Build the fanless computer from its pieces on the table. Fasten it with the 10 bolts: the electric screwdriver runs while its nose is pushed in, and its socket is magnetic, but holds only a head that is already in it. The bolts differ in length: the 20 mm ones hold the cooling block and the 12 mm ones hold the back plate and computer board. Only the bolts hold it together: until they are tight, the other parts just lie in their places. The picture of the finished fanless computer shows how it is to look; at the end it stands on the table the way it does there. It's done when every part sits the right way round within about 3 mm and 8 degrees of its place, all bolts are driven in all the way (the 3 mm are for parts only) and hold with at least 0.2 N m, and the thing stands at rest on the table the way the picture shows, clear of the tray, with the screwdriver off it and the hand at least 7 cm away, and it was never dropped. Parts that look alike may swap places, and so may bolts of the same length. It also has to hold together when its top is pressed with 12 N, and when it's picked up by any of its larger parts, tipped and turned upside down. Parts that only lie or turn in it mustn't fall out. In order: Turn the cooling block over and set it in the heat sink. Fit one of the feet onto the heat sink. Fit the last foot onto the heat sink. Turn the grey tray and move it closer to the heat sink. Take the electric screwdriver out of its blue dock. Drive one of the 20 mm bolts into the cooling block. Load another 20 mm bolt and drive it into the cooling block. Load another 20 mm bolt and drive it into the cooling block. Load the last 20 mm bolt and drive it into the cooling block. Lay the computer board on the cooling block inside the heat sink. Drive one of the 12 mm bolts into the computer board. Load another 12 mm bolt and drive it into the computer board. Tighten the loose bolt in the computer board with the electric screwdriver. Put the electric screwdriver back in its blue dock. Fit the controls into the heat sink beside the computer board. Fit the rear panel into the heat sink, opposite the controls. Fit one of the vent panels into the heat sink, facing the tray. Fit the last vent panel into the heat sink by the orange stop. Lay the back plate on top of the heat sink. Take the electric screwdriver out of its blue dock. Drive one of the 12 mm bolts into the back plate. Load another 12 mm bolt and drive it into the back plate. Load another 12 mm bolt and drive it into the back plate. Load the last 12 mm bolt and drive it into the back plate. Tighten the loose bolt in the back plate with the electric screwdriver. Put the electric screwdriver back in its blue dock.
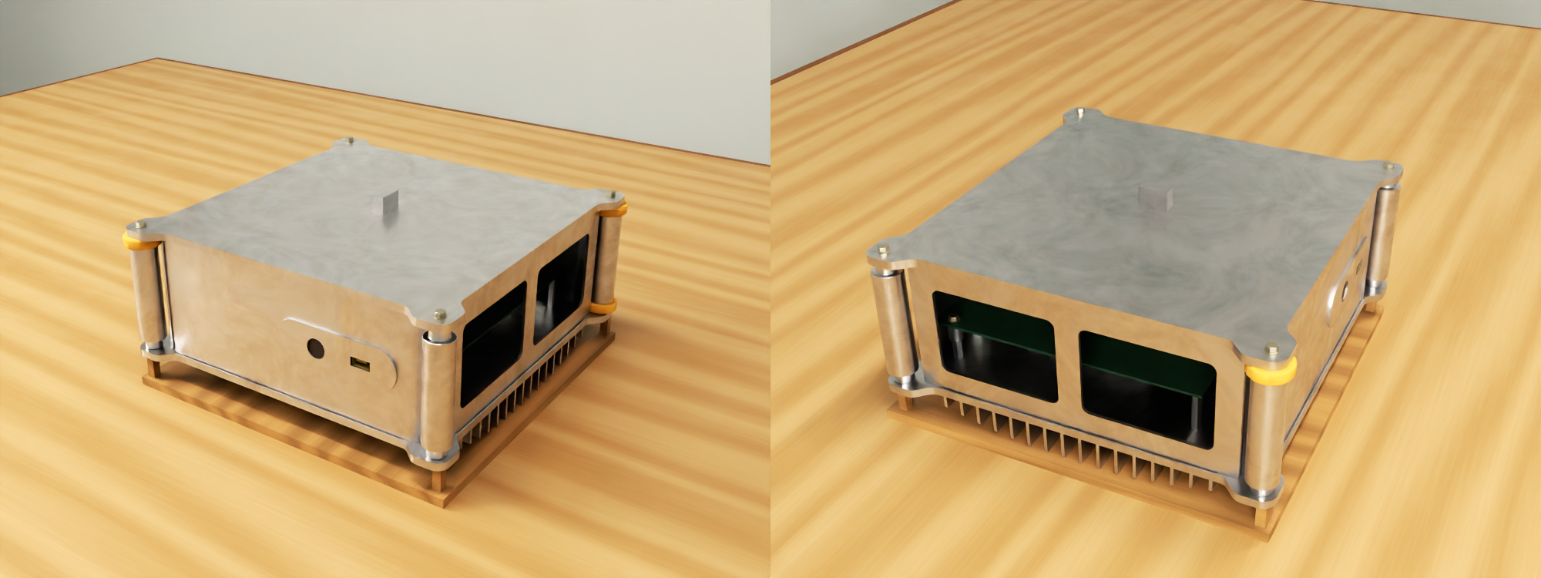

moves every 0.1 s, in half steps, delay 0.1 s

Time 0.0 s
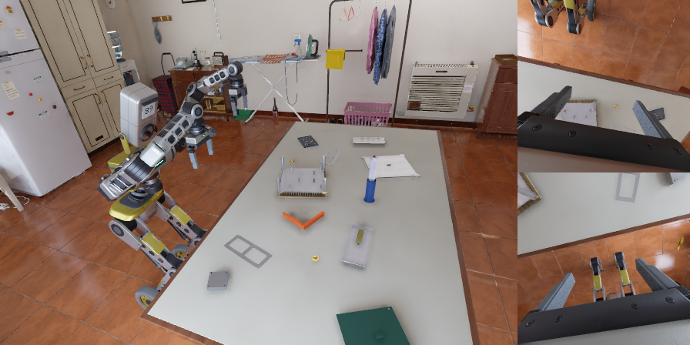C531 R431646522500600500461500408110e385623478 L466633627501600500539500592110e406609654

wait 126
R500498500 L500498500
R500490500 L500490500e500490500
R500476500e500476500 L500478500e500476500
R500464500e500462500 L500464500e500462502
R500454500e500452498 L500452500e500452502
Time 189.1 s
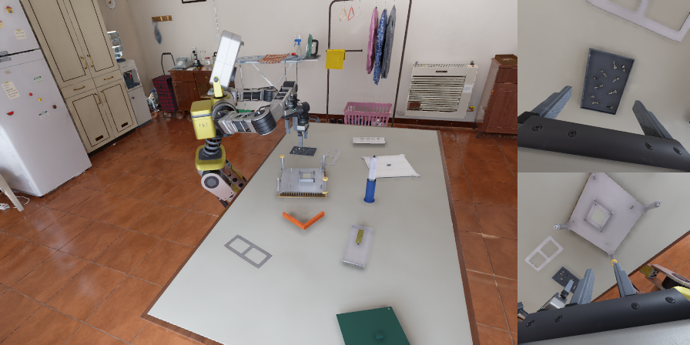C531 R529654597500600500421500439036e497613533 L551704664499600501463500407110e505641718

R505500510500496500500 L497500512500498500500 B498500518
R511500527500492500500 L493500533500492500500 B495500536
R516500545498488500500 L489500551498488500500 B493500551
R515498549498488500500 L485500554498488500500 B492500559
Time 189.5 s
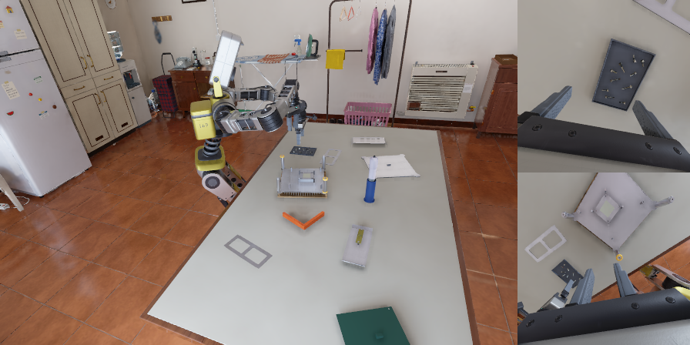C531 R532654608500600501428500430036e503612539 L546704677499600501474501403110e499641725

R508498537500490498500 L486500540500490500500 B492499559
R503500516 L492500517 B492499552
R499500490502502500500 L503498492500502500500 B494500538
R497500468500508500500 L515500470500508500500 B498500519
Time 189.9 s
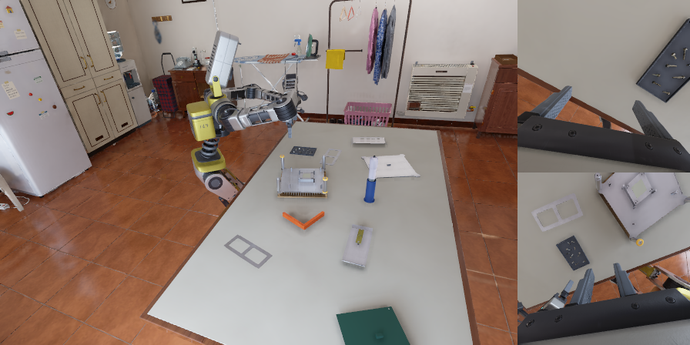C531 R533654631500600500445500416036e520611559 L532704701499600500496500400110e476641742

R496502452500512500500 L526500451500512500500
R497502450500512500500 L525500449502512502500
R495500464500510500500 L517500464502510500500
R497498486 L509500485
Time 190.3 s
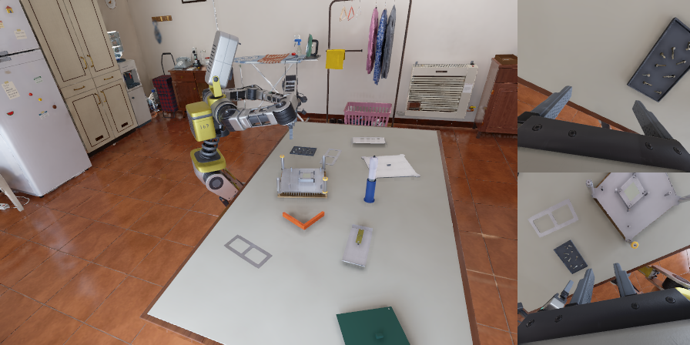C531 R533654623500600500440500420036e519613555 L536703693498600501489500401110e477641736

R498500496 L504500496
R500500498 L502500498
hold
hold
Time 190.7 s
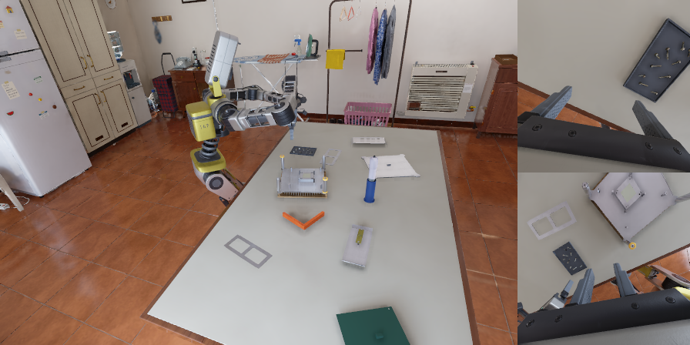C531 R532654622500600500439500421036e518613553 L536703692499600501488500401110e479641734

hold
hold
L500500500
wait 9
R502500498500500500504
R514500483500498498500
R531500465497498494500
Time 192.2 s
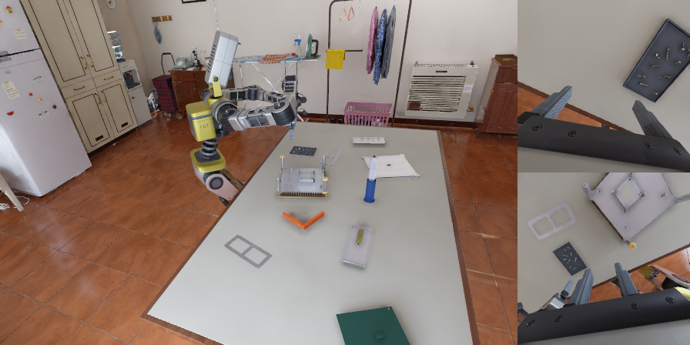C531 R533654622500600500440500420040e518613553 L536704692499600501488500401110e479641734

R547500443495496490500
R560500430495494488500
R569502421495494486500
R573502419493494485503
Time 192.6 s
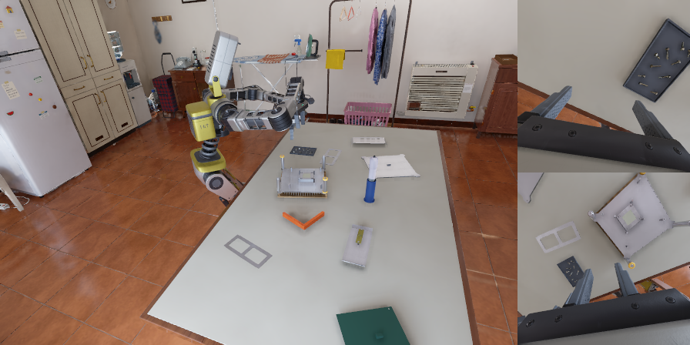C531 R544654609508600497442502418040e514616547 L536703692499600501488500401110e479641734

R573500419493494485500
R573498419493494487500
R573498419493494487500e480504480
R573496419491494485503
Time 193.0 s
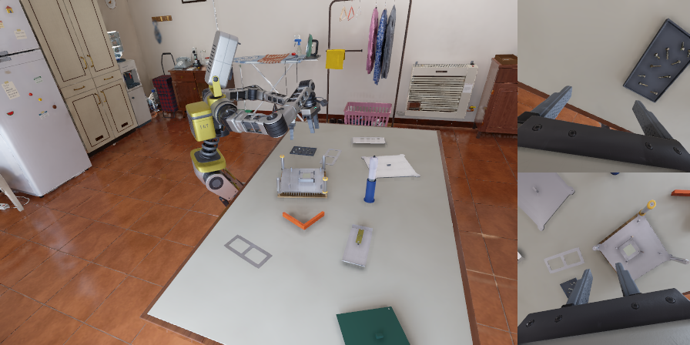C531 R559654591518598493446503416043e509620540 L536703692499600501488500401110e479641734

R573496417491494485500
R572502415493494485500
R573502417493494485500
R573500419491494485504
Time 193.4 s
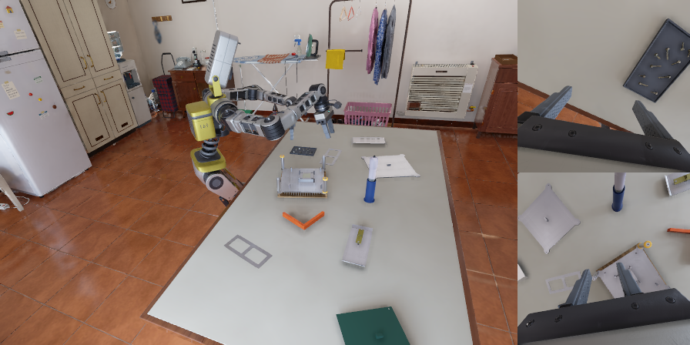C531 R575654573528595488451504413046e505622537 L536704692499600501488500401110e479641734

R573498421491494487500
R573498421493494487500
R573498423493494485500
R575498423491494485504
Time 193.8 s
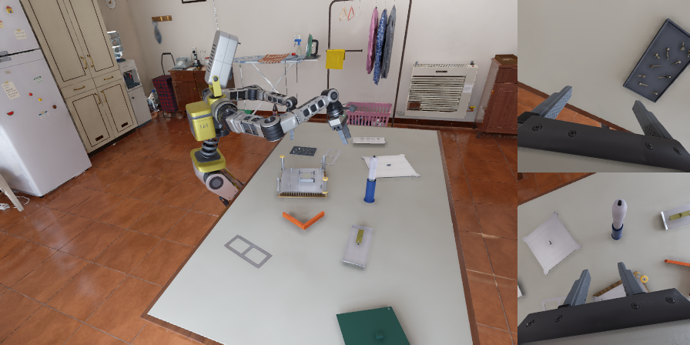C531 R590654556537591484455503411050e505623537 L536704692499600501488500401110e479641734

R573496421491494485500
R571496421491494485500e520490520
R567498425491494487500
R562496432491494487500
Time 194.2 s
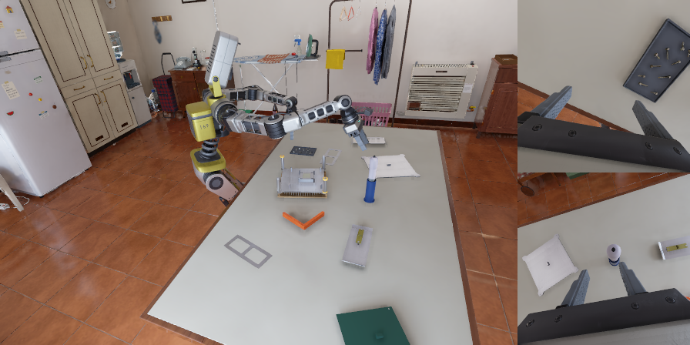C531 R605654538547586480459501409054e509622540 L536704692499600501488501401110e479642734

R548498449493496489500
R533498469495498492505
R517498488
R506498497500500498497
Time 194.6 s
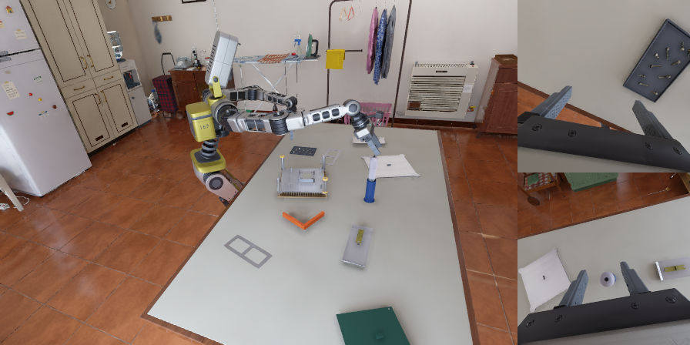C531 R614654528552582478461499408059e514621546 L536703692499600501488501401110e479642734

hold
hold
hold
hold
hold
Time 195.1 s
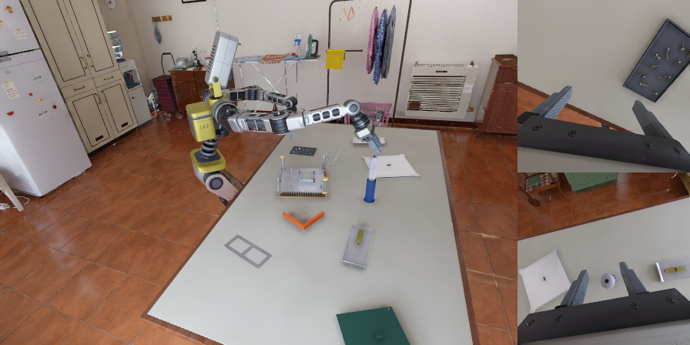C531 R614653528553582478461500408056e515621547 L536704692499600501488500401110e479642734

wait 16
R500518502
R498544502
R498564500
R496568500
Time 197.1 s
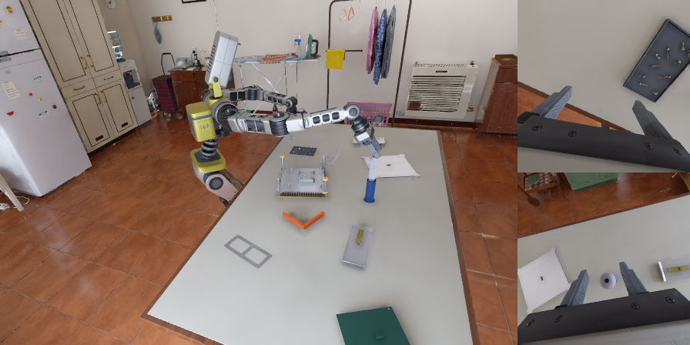C531 R614660529552582478461500408056e514623546 L536704692499600501488500401110e479642734

R498566502
R500562498
R500554498
R500540500
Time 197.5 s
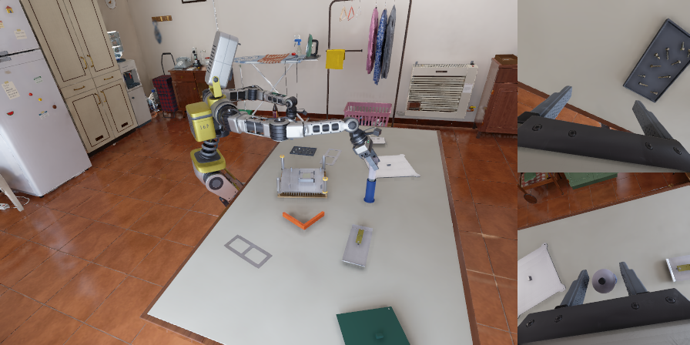C531 R614674529552582478461500408056e513628544 L536704692499600501488500401110e479642734

R500522502
R500508500
hold
hold
